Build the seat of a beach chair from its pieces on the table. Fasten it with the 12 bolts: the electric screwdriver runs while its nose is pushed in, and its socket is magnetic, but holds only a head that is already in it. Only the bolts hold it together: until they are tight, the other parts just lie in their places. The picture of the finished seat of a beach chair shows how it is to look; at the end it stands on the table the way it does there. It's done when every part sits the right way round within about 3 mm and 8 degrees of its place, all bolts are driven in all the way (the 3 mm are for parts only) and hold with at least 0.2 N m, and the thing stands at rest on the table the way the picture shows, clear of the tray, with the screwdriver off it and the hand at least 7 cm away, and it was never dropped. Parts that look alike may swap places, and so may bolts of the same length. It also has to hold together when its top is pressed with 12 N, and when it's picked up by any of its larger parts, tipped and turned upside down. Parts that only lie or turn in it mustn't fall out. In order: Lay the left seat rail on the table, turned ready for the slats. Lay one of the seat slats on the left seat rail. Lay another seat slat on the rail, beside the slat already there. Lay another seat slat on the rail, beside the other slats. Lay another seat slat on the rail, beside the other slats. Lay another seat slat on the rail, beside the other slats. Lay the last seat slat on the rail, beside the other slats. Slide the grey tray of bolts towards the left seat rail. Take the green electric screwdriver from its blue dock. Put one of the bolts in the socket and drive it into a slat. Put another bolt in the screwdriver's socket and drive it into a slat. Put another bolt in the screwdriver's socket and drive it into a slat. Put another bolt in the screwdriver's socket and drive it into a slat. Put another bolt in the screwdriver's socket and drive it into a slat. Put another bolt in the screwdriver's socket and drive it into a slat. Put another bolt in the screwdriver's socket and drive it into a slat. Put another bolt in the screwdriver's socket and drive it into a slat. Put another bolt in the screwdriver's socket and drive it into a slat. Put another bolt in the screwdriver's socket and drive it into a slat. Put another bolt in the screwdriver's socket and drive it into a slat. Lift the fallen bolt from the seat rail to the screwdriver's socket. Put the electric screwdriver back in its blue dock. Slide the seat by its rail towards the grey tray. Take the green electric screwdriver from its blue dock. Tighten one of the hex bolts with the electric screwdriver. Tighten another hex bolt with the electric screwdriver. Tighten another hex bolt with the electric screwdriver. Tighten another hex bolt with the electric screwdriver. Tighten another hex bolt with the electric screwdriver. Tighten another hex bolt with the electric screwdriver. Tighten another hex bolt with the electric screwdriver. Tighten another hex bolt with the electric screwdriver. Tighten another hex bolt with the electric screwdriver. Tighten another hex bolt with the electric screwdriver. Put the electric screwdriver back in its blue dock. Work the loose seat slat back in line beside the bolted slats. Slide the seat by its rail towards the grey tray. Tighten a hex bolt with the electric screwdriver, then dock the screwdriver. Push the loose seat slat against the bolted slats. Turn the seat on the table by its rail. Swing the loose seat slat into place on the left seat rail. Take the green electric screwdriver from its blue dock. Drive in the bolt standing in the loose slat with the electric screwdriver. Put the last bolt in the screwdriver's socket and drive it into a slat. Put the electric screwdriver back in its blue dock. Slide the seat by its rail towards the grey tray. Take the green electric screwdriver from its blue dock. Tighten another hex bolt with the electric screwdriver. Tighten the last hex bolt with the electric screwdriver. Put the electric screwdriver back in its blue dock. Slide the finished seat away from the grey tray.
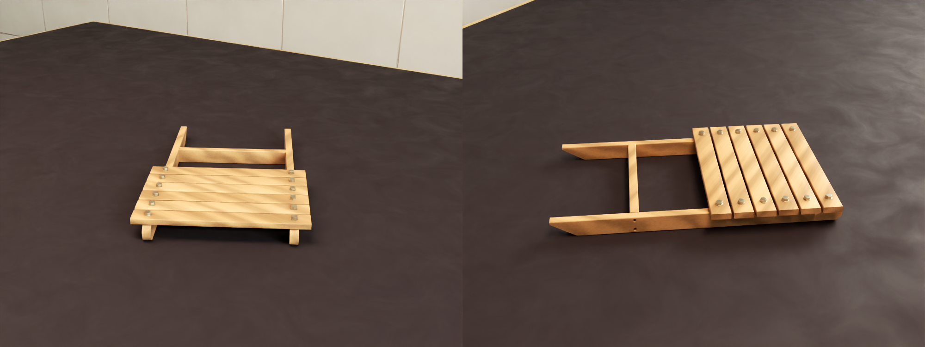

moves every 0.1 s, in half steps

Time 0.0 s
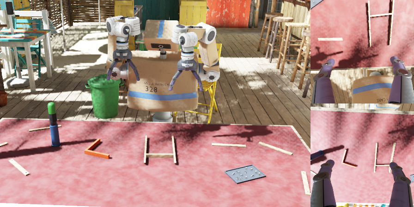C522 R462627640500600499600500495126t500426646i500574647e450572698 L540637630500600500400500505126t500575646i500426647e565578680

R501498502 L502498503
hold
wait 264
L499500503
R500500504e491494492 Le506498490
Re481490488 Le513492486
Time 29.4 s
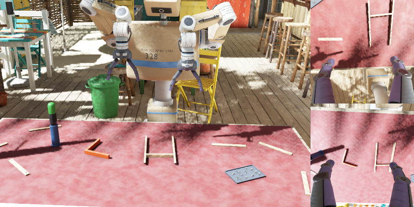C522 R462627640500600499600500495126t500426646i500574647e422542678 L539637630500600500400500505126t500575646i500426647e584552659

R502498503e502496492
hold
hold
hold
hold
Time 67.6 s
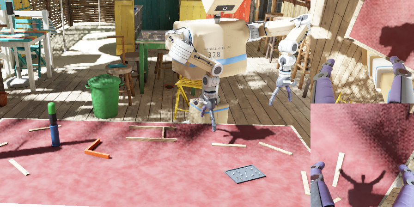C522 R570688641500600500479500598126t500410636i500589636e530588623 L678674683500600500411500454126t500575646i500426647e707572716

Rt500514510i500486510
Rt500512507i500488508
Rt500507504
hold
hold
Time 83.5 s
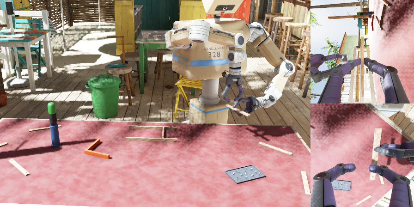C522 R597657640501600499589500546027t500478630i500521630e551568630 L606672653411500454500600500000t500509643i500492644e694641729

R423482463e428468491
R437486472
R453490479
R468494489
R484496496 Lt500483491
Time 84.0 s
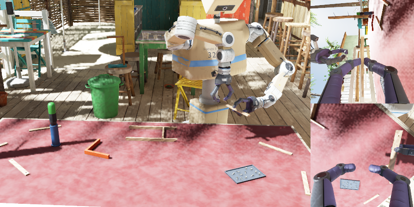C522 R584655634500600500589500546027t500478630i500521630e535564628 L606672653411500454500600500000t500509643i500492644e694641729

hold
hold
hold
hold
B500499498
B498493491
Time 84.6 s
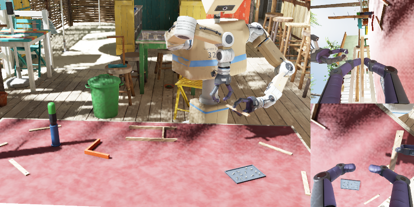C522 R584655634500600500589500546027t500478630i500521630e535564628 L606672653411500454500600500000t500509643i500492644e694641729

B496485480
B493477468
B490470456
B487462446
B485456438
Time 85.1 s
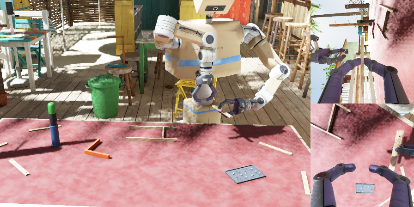C522 R558655633500600500594500534027t500478630i500521630e508564634 L582672649406500466500600500000t500509643i500492644e680641714

B483450430
B482448425
B480444420
B480442418
B479441417
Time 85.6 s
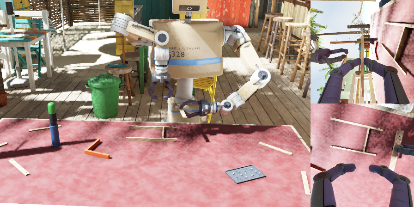C522 R503655642500600500600500508027t500478630i500521630e455563656 L531672651400500493500600500000t500509643i500492644e642641687

B480444420
B481446422
B482449427
B484453434
B486459443
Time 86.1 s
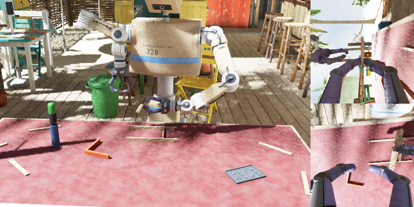C522 R452655666500600500598500481027t500478630i500521630e411564692 L482672667402500519500600500000t500509643i500492644e599641672

B489466452
B492475464
B494482474
B497490486
hold
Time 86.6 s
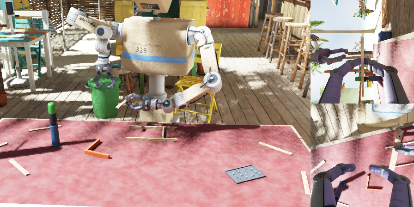C522 R433655681500600500595500469027t500478630i500521630e395564712 L462672678405500531500600500000t500509643i500492644e579641669

hold
hold
hold
hold
hold
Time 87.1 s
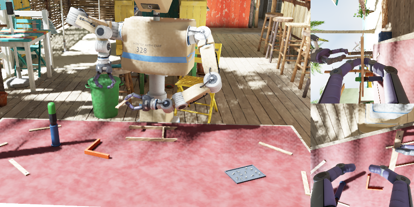C522 R433655681500600500595500469027t500478630i500521630e394564712 L462672678405500531500600500000t500509643i500492644e578641669

hold
hold
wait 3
L502500499500500496500
L507508489497498483500
L513518479494494466500
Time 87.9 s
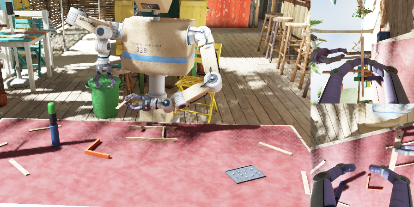C522 R433655681500600500595500469027t500478630i500521630e395564712 L462673677405505531505600500000t500509643i500492644e579640668

L517526469490490446500
L517530465486486427500
L516532460483484415500
L515534461483482411500e420410442
L511536463482480420500
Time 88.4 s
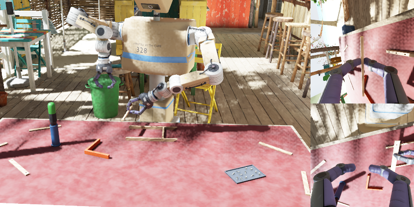C522 R433655681500600500595500469027t500478630i500521630e395564712 L467683667424563516563577494000t500509643i500493643e574623655

L506536466484482436500
L501536474488488456500
L499536482494494473500
L494534490
L491528496
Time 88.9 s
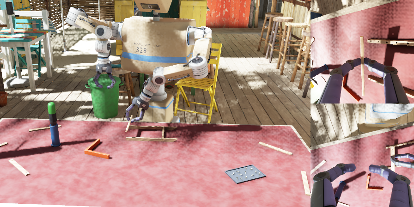C522 R433655681500600500595500469027t500478630i500521630e395564712 L468694660449586503586551495000t500509643i500493643e556616654

L494516501
L499504503499500498500
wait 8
L501498502
hold
hold
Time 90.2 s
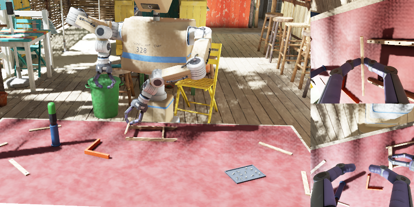C522 R433655681500600500595500469027t500478630i500521630e395564712 L466696660450587503587550495000t500509643i500493643e554618655

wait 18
L505502501
L511514503
L515524503501500502500e508508502
L513526502
L508520502t500490495i500514493
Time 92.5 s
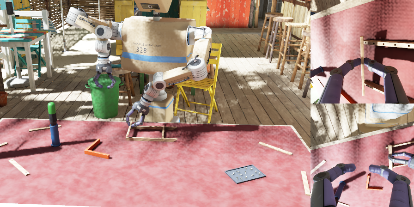C522 R433655681500600500595500469027t500478630i500521630e395563712 L468700660450586503586550495000t500509643i500493643e555619655

Lt500499500i500502500
Lt500502500i500498500
Lt500504500i500496500
Lt500506500i500494500
Lt500508501i500491501
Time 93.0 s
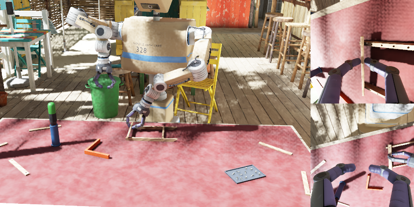C522 R433655681500600500595500469027t500478630i500521630e395563712 L469702660450586503586551495008t500514644i500489644e556620655

Lt500506502i500492502
hold
Lt500502501
L505498501
L508498502i500499501
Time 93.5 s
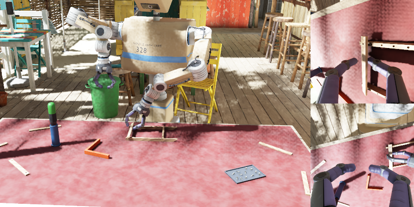C522 R433655681500600500595500469027t500478630i500521630e395563712 L469702660450586503586551495023t500520646i500481646e556620655

L512498500
L514498501
L516498500
L516492500502498499500
L518480499502496499500
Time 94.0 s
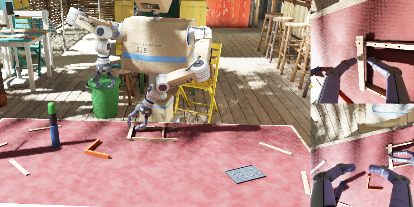C522 R433655681500600500595500469027t500478630i500521630e395563712 L472702660450586503586550496024t500520646i500480647e559620655

L515474498506490499500
L510478497513476499500
L507484496522460499500t500504500i500496500
L506484494531446498500
L507484492538436499500t500509500i500491500
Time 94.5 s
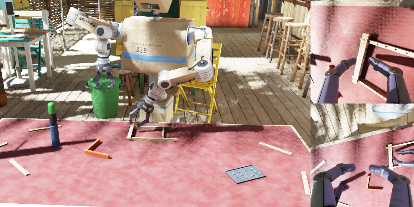C522 R433655681500600500595500469027t500478630i500521630e395563712 L475697658450586503584548527029t500523646i500478647e563620654

L507490489540430498500
L506492487540428498500t500509500i500491500e505512504
L506494487542426497500t500507500i500492500
L506496487542428497500t500508500i500491500
L506498487540428498500t500509500i500490500
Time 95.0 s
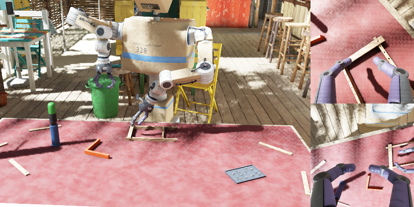C522 R433655681500600500595500469027t500478630i500521630e395564712 L477696655450587503546523585052t500535646i500466647e565624656

L506500487536434498500t500508500i500491500
L506502490530448499500t500510500i500490500
L503506494521462500500t500508500i500492500
L502510496512478500500
L503510501
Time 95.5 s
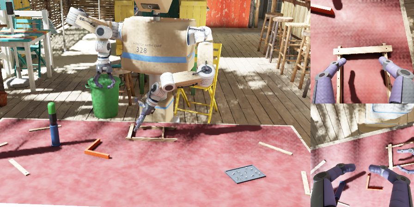C522 R433655681500600500595500469027t500478630i500521630e395564712 L478698652450587503506501600078t500548646i500454647e566628658

L501504502500498500500
L501500502
hold
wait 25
L499500503
L495508503
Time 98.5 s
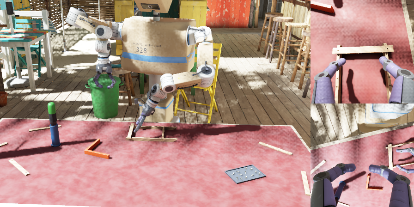C522 R433655681500600500595500469027t500478630i500521630e395564712 L478699652450587502505501600079t500548646i500453647e566629659

L489516502
L488522503e480502502
L489522502
L487514501
L488504503
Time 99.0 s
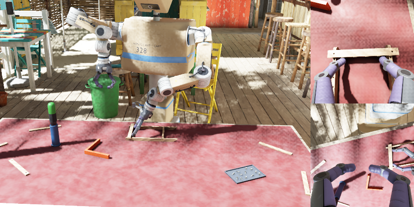C522 R433655681500600500595500469027t500478630i500521630e395564712 L474704652450587502506500600079t500548646i500453647e562630660

L490498503
hold
L499496503
L501496502
hold
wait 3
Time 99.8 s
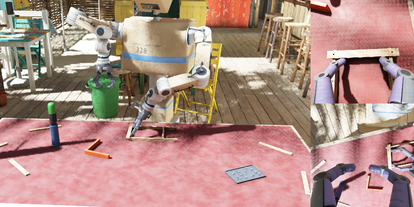C522 R433655681500600500595500469027t500478630i500521630e395564712 L473704652450587502505501600079t500548646i500453647e560630660

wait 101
L504492502t500498500i500501500
L513474502t500493500i500509500
L521458500499502503500t500486499i500518498
L514450501497510506500t500479497i500529495
L504452502494520513500t500478496i500529493
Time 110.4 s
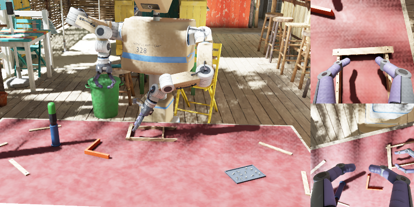C522 R433655681500600500595500469027t500478630i500521630e395564712 L475697652448585503508502600050t500535645i500469645e565628658

L500450504486536524500t500503501i500494501
L504444507479550535500t500507502i500487503
L516446512470558545500
L527454514463560552500t500498500i500498501
L534464519459556556500
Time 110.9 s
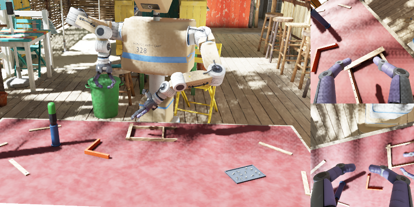C522 R433655681500600500595500469027t500478630i500521630e395564712 L476685654430570512540526588051t500534646i500467646e581627658

L540468521453554559500t500496500i500504500e580506526
L541472523450548561500t500496500i500504500
L542476524448542562500i500505499
L546480527446536566500t500489498i500517496
L548482528444530567500t500481494i500528490
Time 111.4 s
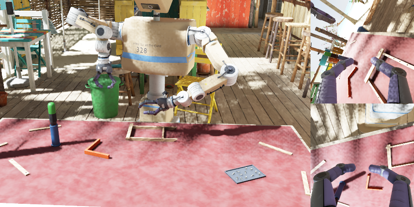C522 R433655681500600500595500469027t500478630i500521630e395564712 L487676660408531525539584539035t500527645i500475645e599630666

L549484529447522563500t500479492i500530488
L547484529455516554500t500507503i500490504
L540486525466510541500
L529488518477504527500t500515505
L515492510490502515500
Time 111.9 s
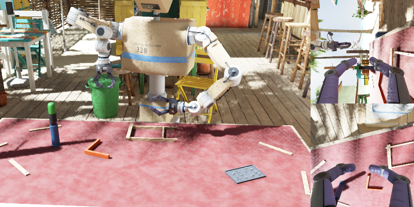C522 R433655681500600500595500469027t500478630i500521630e395564712 L498672666405502531502600501031t500525646i500478646e605633672

hold
hold
L499498503
hold
B501502503
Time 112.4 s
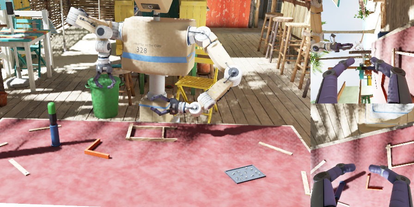C522 R433655681500600500595500469027t500478630i500521630e395564712 L499671666405500532500600500036t500527646i500475647e605633673

B502507510
B504514519
B506521529
B508527538
B509533548
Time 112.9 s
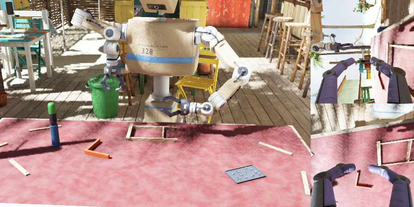C522 R448655668500600500598500478027t500478630i500521630e405564698 L515671660402500522500600500036t500527646i500475647e618633676

B510539556
B511545563
B512549568
B513553573
B514556578
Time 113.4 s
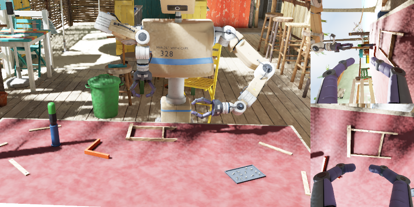C522 R491655645500600500600500503027t500478630i500521630e440564665 L558671653400500498500600500036t500527646i500475647e652633692

B514560583
B514560585
B514560584
B514561585
B514561584
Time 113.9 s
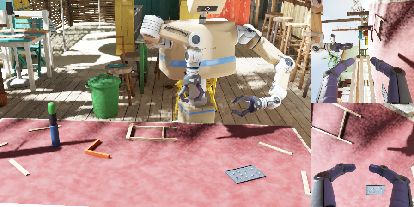C522 R552655631500600500594500533027t500478630i500521630e497564635 L613671659405500468500600500036t500527646i500475647e691633725

B514559582
B513555577
L494496501499500498500 B512553574
B512548568
B511544562
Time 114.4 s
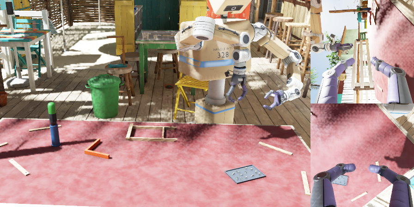C522 R607655635500600500582500557027t500478630i500521630e554564623 L658671678417500444500600500036t500527646i500475647e717633763

B510539554
B509533546
B507526537
B505520528
B504513518
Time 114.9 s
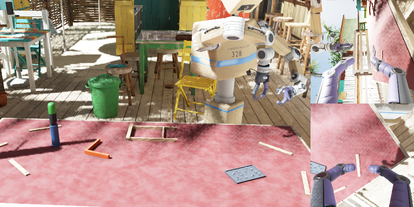C522 R635655643500600500574500568027t500478630i500521630e587564624 L679671693426500433500600500036t500527646i500475647e726633787

B502506509
hold
hold
hold
hold
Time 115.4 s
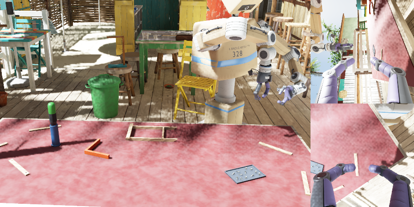C522 R636655643500600500573500568027t500478630i500521630e591564624 L680671694427500432500600500036t500527646i500475647e726633790

L501498502
hold
hold
hold
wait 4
R500502496
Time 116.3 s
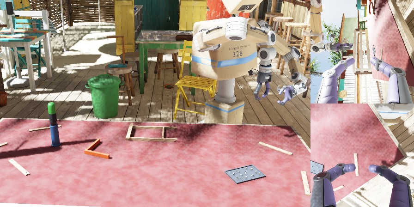C522 R636655643500600500573500568027t500478630i500521630e591564624 L681671693427500432500600500036t500527646i500475647e726633790

R510514481
R520528463500498500500
R530544444500496500500
R536554431499496498500
R536562426499494498500
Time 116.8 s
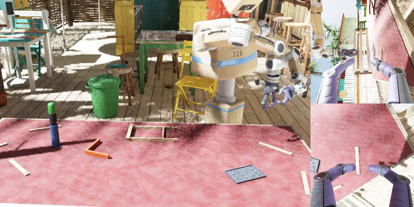C522 R644666630499600500571500570027t500478630i500521630e595571624 L681671693427500432500600500036t500527646i500475647e726633790

R533564430499494498500t500501500
R530572436496494498500
R527578443496494498500
R521582456
R515584466499496498500
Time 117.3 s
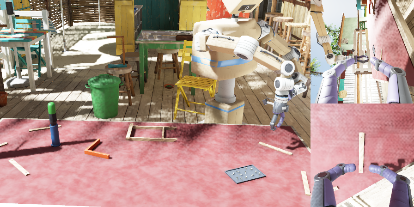C522 R651686615499600500568500573026t500479630i500521630e605586626 L681671693427500432500600500036t500527646i500475647e726633790

R506578483
R501564495e511566512
R497550499
R498534501
hold
